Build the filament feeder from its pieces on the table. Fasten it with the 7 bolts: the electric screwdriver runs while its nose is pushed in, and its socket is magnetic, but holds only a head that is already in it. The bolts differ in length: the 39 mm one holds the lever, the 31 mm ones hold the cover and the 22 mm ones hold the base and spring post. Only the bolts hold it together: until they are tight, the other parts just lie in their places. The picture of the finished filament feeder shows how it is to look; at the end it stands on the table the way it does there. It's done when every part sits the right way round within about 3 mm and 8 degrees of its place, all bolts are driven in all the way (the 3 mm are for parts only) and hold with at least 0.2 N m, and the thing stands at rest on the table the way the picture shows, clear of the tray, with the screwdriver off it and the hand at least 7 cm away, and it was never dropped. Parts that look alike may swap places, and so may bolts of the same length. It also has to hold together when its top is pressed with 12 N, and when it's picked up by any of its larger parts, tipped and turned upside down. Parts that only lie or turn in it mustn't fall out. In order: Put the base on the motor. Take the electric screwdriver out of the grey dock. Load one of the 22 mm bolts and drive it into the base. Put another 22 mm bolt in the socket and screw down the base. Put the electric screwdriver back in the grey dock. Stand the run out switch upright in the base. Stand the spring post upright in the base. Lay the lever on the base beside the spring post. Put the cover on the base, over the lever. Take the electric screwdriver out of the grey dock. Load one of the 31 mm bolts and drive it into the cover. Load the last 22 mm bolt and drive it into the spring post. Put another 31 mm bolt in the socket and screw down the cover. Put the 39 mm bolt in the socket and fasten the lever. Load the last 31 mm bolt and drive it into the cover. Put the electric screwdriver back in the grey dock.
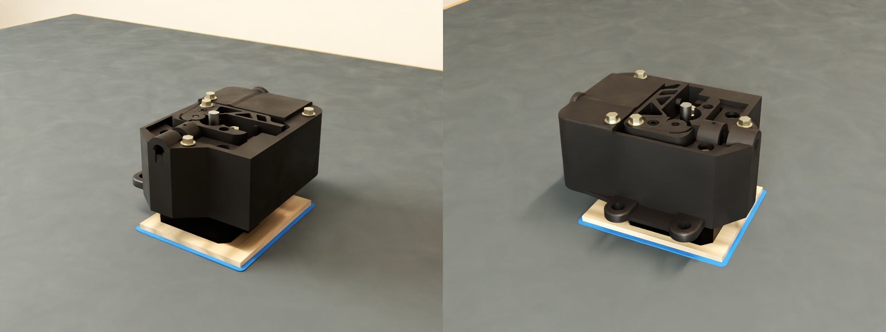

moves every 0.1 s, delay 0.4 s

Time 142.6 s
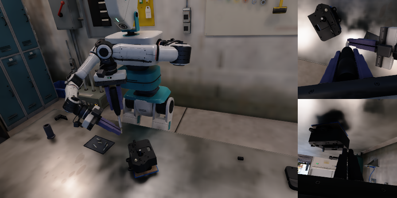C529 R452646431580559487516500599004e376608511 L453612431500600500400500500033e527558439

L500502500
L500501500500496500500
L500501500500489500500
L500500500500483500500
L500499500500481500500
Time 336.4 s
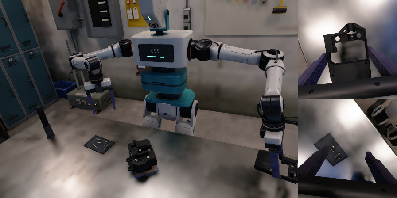C529 R426635466501600500596499527099e383580527 L609657377521596484441500419106e630578452

L454491514500505500500e484502485
L454493515500506500500
L454495515500506501500
L453495514500505501500
L452494513501505500500
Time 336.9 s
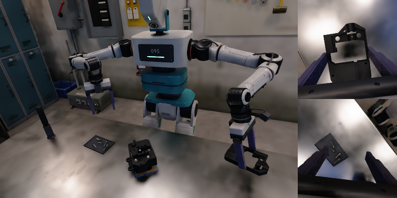C529 R426635466501600500596499527099e383580528 L582651383519596482432500426106e624580445

L450494514501506500500
L449494514500506500500e465503480
L449494514500506500500
L450494513500506500500
R500500500 L451495513500506501500
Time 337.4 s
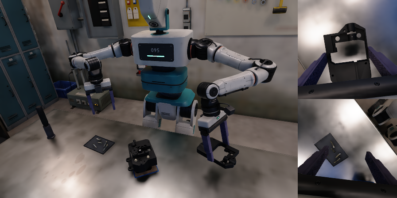C529 R426635466500600500596500527099e383580528 L555648390517596480425499434106e611584435

L451496514500506501500
L450496514500506501500
L451496513500506500500e456494493
L450498513499507500500e455488495
L449499514499508501500
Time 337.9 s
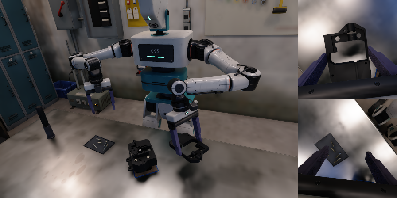C529 R426635466500600500596500527099e383580528 L527645396515597478418500443106e590585425

L450501515500508501500
L452504514500509501500
L458509512500511500500
L465511509499511500500
L478510505499509501500
